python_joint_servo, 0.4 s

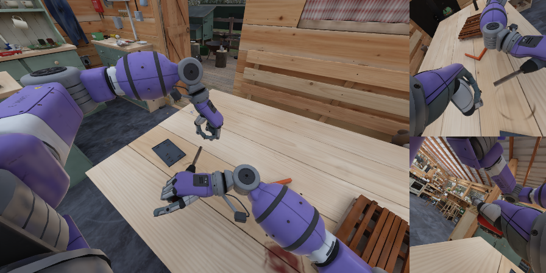R joints 75 9 -78 94 -57 52 104, 230 221 111, -48 54 -69, -41 56 72, 0, tips 67 94 79, 22 42 81, 4 38 76, -12 36 69. L joints 110 67 -80 105 104 -75 -34, 454 252 161, -16 19 -97, -30 92 23, 0, tips 19 -41 106, 20 -53 108, 7 -45 63, -10 -43 56. Torso joints 383. Base. Head 36 44. Camera 168 48 506, 59 42 -69, 58 -81 0
right.servo_j([1.302, 0.153, -1.367, 1.636, -0.987, 0.910, 1.809])
right.gripper.move(0.000)
right.move_thumb(0.067, 0.094, 0.079)
right.move_index(0.022, 0.042, 0.081)
right.move_middle(0.004, 0.038, 0.076)
right.move_ring(-0.012, 0.036, 0.069)
left.servo_j([1.927, 1.172, -1.404, 1.836, 1.814, -1.301, -0.596])
left.gripper.move(0.000)
left.move_thumb(0.019, -0.041, 0.106)
left.move_index(0.020, -0.053, 0.108)
left.move_middle(0.007, -0.045, 0.063)
left.move_ring(-0.010, -0.043, 0.056)
torso.move(0.383)
base.move(0.000, 0.000, 0.000)
head.move(0.620, 0.766)

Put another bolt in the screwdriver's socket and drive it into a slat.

right.servo_j([1.301, 0.100, -1.306, 1.507, -0.917, 1.004, 1.708])
right.move_thumb(0.064, 0.096, 0.079)
right.move_index(0.021, 0.042, 0.075)
right.move_middle(0.005, 0.039, 0.069)
right.move_ring(-0.011, 0.037, 0.062)
left.move_thumb(0.020, -0.047, 0.103)
left.move_index(0.020, -0.048, 0.104)
